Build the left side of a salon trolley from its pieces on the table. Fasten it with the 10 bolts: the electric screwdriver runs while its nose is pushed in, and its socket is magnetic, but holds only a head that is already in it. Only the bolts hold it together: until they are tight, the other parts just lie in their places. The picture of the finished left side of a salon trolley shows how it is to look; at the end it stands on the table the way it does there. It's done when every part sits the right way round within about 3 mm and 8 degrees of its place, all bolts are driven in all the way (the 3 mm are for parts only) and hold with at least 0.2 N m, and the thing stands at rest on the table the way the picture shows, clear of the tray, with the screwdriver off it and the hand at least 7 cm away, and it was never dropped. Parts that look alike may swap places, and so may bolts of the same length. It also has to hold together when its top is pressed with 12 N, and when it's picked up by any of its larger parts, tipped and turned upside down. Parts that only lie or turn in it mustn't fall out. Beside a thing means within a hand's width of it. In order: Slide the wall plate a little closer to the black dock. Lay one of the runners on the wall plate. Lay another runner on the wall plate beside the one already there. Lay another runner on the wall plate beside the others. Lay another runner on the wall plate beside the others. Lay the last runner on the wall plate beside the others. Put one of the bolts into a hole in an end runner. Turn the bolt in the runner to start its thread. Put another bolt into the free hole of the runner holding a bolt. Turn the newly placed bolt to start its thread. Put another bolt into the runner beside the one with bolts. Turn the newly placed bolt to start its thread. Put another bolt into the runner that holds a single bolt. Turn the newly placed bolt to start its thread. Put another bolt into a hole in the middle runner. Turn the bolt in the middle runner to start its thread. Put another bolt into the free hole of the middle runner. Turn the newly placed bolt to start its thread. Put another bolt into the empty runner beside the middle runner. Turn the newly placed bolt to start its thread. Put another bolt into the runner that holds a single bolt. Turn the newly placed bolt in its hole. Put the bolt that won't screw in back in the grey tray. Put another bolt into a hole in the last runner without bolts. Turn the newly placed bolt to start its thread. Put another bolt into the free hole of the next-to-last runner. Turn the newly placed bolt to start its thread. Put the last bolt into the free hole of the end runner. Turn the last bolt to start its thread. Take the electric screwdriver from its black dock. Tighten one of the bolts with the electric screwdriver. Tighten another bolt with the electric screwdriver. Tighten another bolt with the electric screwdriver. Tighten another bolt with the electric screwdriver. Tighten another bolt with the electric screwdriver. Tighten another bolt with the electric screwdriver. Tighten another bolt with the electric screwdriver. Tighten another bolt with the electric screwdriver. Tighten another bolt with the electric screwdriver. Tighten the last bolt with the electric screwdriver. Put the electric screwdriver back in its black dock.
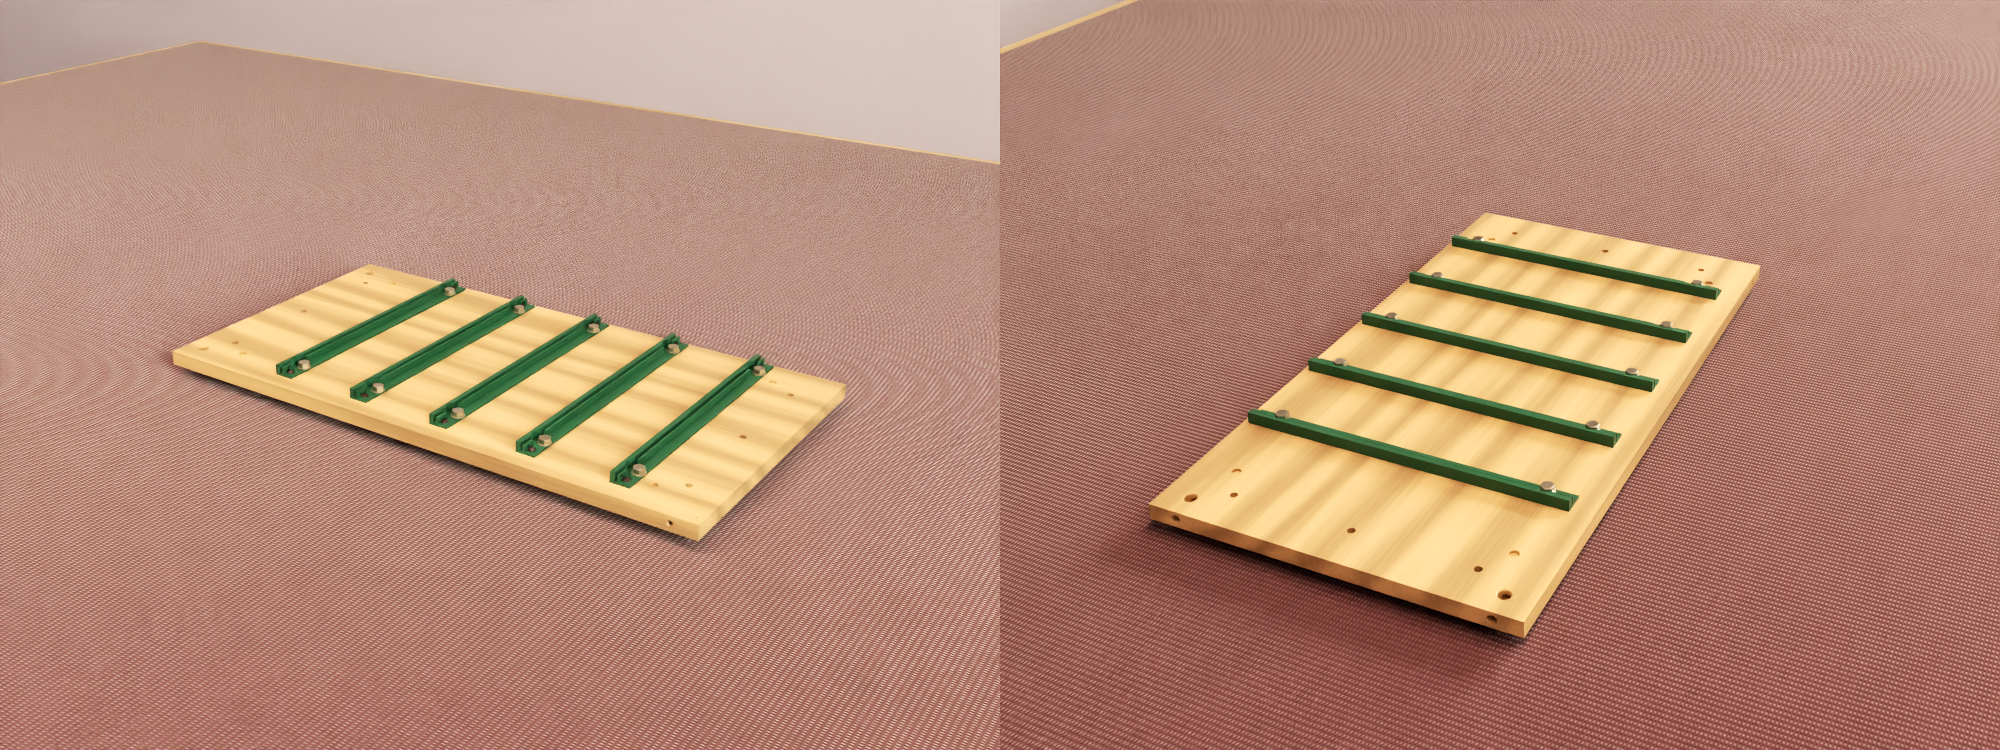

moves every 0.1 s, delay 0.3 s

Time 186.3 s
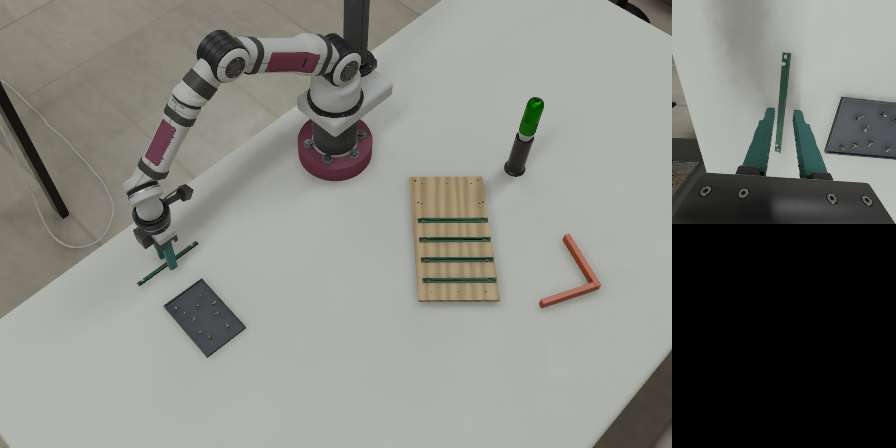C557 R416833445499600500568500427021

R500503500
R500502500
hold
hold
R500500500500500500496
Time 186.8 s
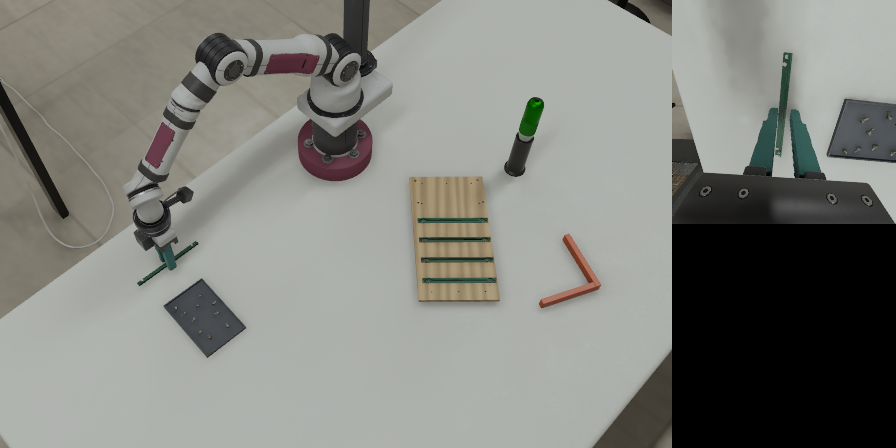C557 R416835446499600500568500427016

hold
R500500500500500500496
R500500500500500500497
hold
R500500500500500500497
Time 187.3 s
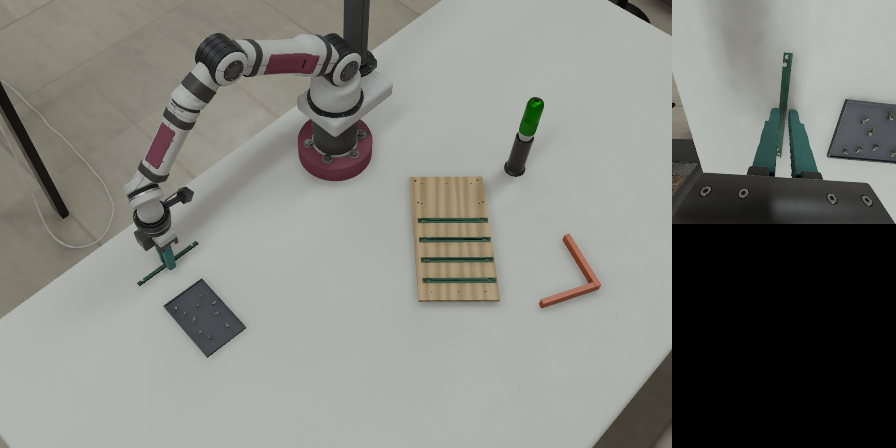C557 R416836446499600500568500427012

hold
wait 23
R500498500
R500495500
R503489499500499500500
R508482497500497500500
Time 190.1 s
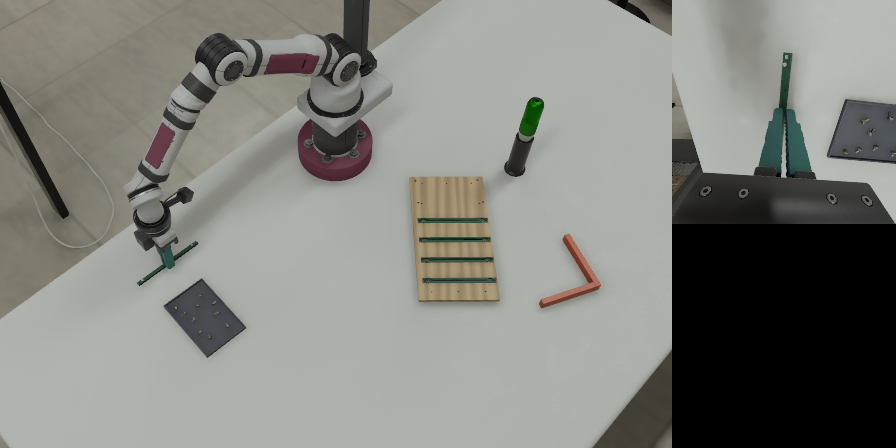C557 R416836446499600500568500427004

R517479494500492500500
R528480491500488499500
R538486488500484499500
R545493487501480499500
R549498488501478499500
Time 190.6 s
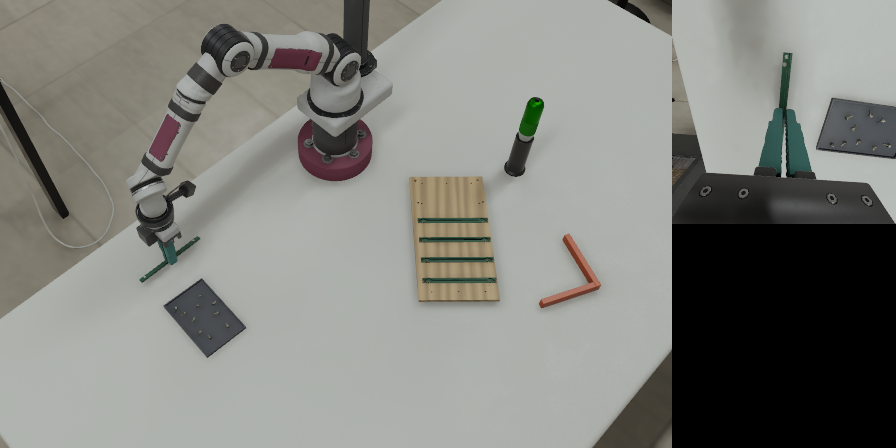C557 R420828444498600499574501433004

R552500490500478499500
R552500492500478499500
R552500494500478499500
R552500496500478498500
R553501498500478498500
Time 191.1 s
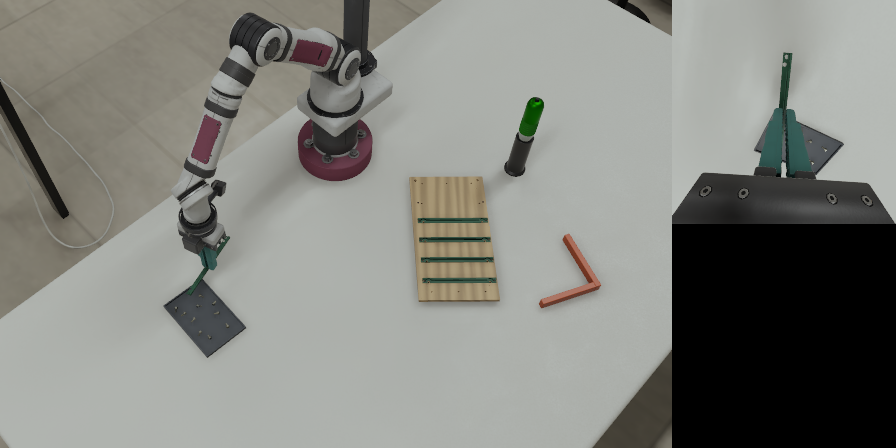C557 R444825438498600499593502463004

R553501501500478499500
R553501503500478499500
R553500505500478498500
R554499508501478498500
R553499511501478499500
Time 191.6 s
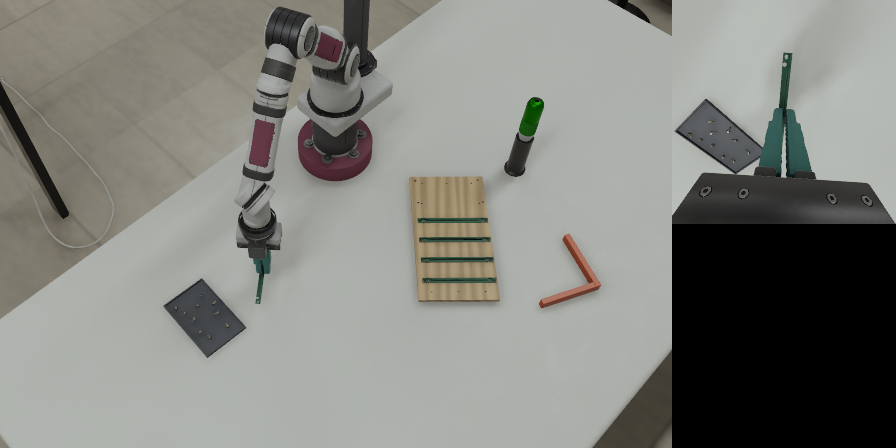C557 R469825436498600499600502498004

R551499512501478499500
R550500514500478498500
R550500516500478498500
R550500519501478498500
R549500521501478499500
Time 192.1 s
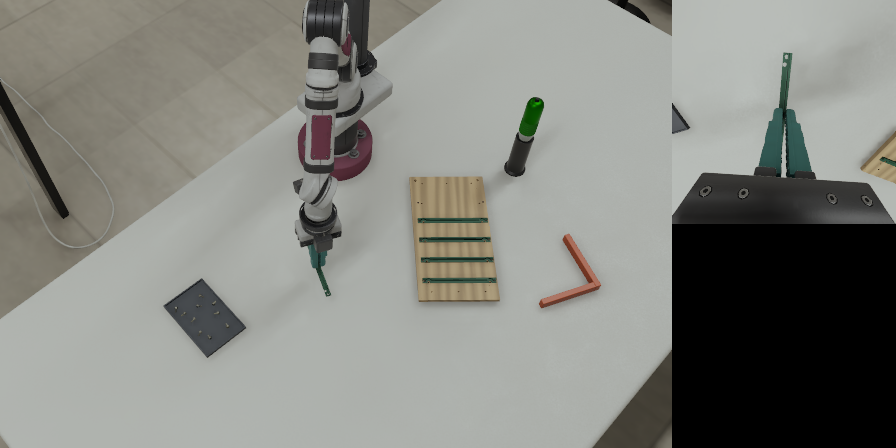C557 R496824440498600499593502537004

R548500523501478499500
R547500524501478498500
R546501526501478498500
R545501529501478498500
R543501531501478499500
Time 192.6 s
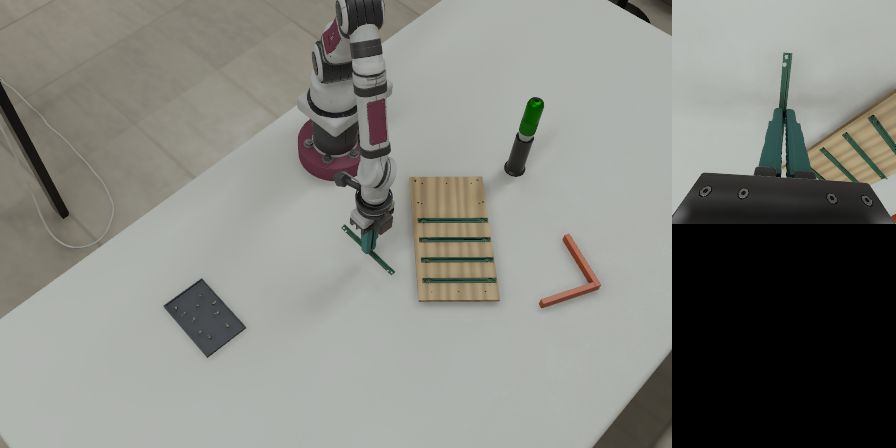C557 R523824451498600499569502573004

R541501532501478499500
R539501534502478498500
R538501535502478498500
R536503535502479499500
R533506533501481499500
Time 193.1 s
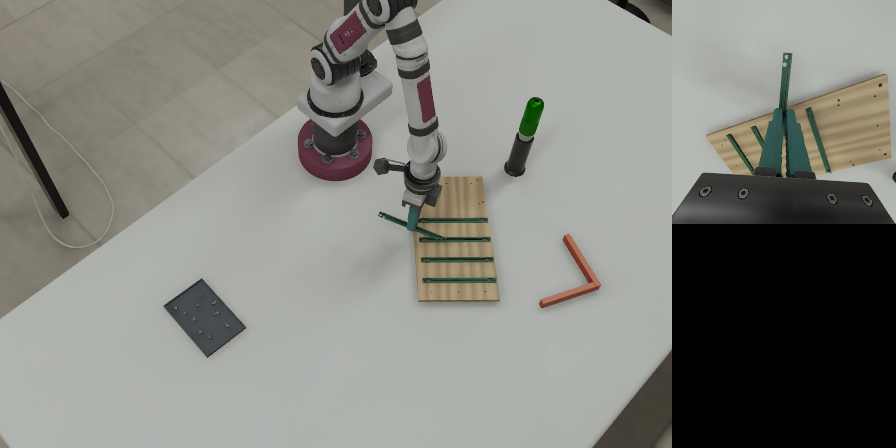C557 R546824466499600498536502593004

R526509528501484499500
R518512521501489499500
R511512512501493499500
R506508505501497499500
R502504502
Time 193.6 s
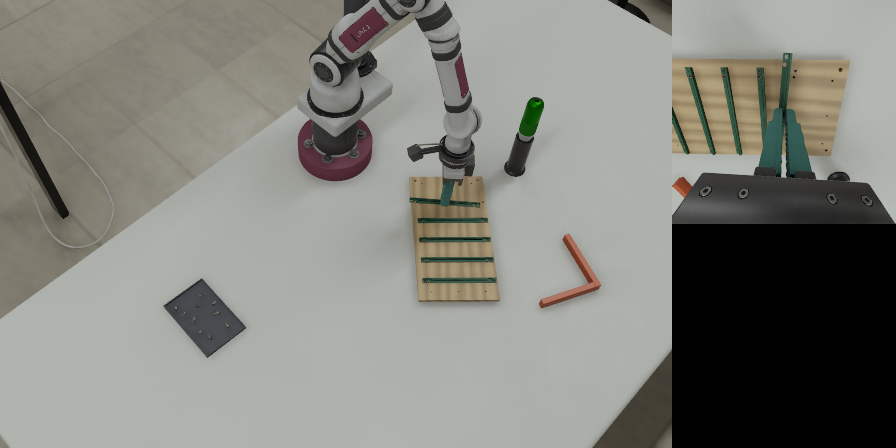C557 R562827481499600498503502600004

hold
hold
hold
hold
hold
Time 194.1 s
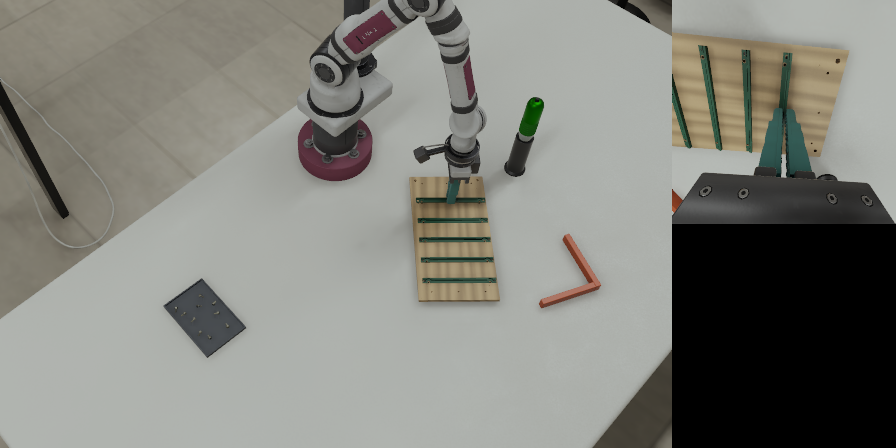C557 R564830484500600499499501600004

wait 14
R501501500
R501502500
R501503500
R500504500
R500504500
R500503500
hold
R500501500
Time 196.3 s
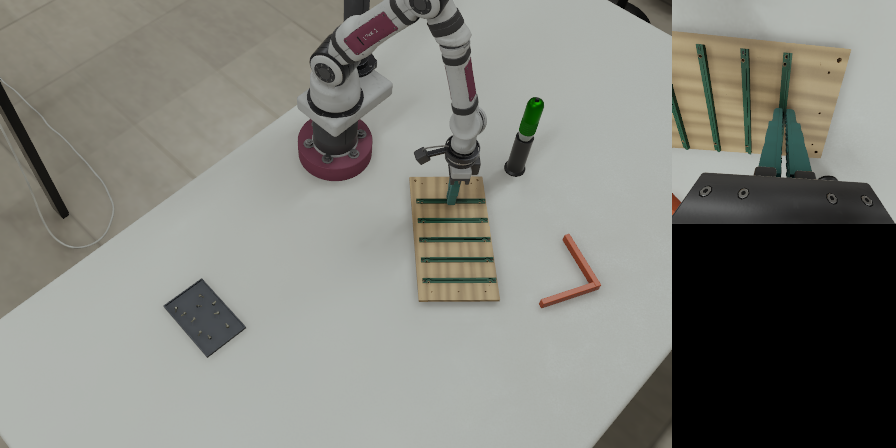C557 R564832484500600499499501600004

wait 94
R500501500500500500515
R500501500500500500510
hold
hold
hold
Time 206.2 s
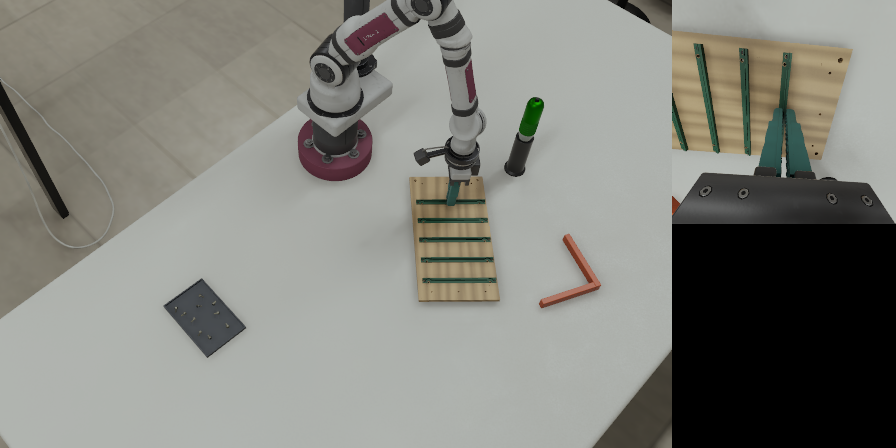C557 R564832484500600499499501600009

hold
hold
R500498500
R500496500
R497490498500502500500
R493484494500504500500
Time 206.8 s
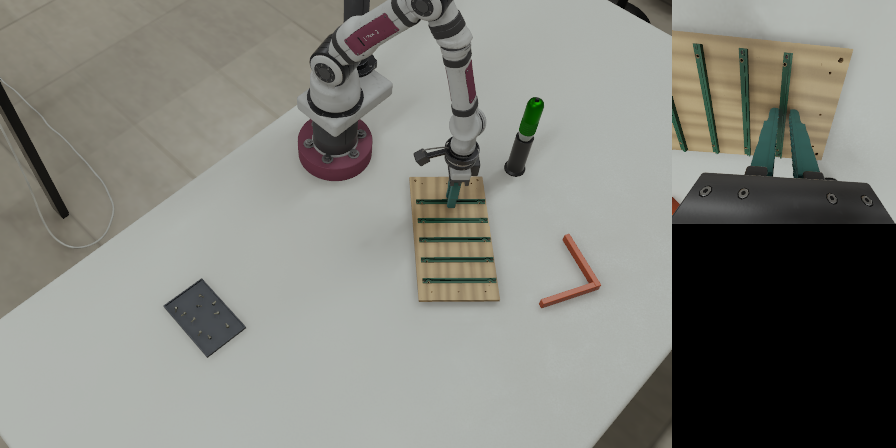C557 R564832484500600499499501600014

R485483486500508500500
R476487479500513500500
R468493473500518500500
R464498469500521500500
R462500467499522500500
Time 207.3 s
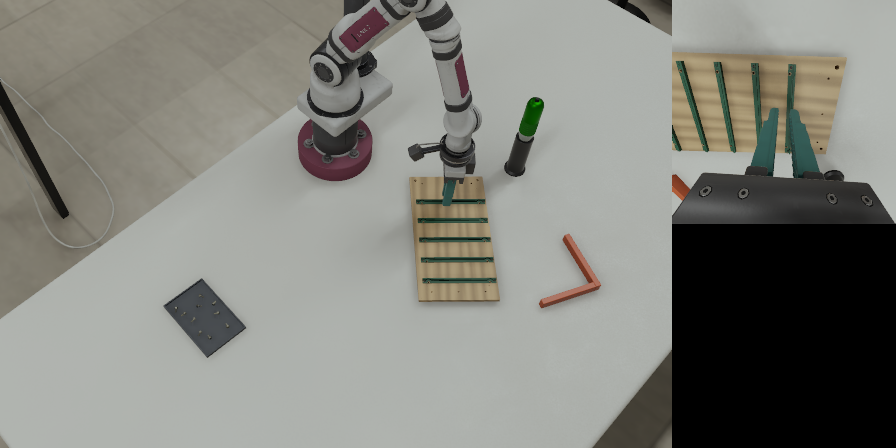C557 R558825479501600500510500599014

R461500466499522500497
R461500465499522501507
R461501465499522501500
R460501466499523501500
R460500466498523501500
